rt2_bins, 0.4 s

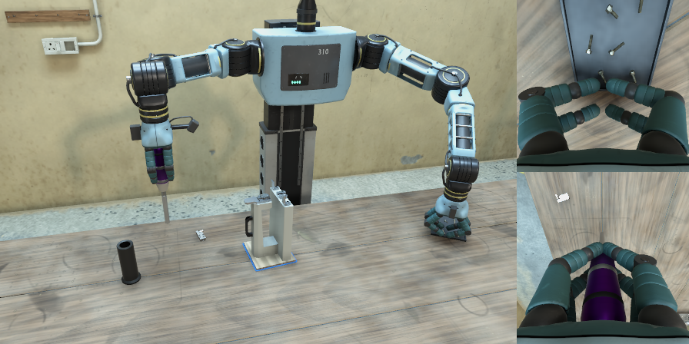R 504 -483 290, 0 0 -100, 100 0 0, 0, tips 19 -6 130, 19 6 131, -19 13 131, -19 -13 131. L 524 298 9, -2 1 -100, 57 82 0, 5, tips 19 11 109, 19 -11 109, -19 -11 109, -19 11 109. Base. Camera 1327 -441 709, -87 19 -46, 22 98 0

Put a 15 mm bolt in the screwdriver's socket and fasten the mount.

0 128 128 128 128 128 128 255 128 128 128 128 128 128 128 128 128 128 128 128 128 128 119 128 128 128 242 128 128 128 128 128 128 128 128 128 128 128 128 128 128 128
